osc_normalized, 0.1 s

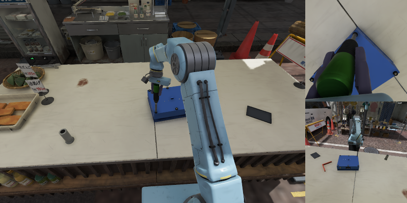R 597 142 253, -31 14 -94, 44 90 -1, 30. Base. Camera 20 180 774, 69 -4 -72, -6 -100 0

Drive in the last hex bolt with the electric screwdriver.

[-0.001, 0.000, -0.005, 0.000, 0.000, 0.000, 1.00, 0.000, 0.000, 0.000]
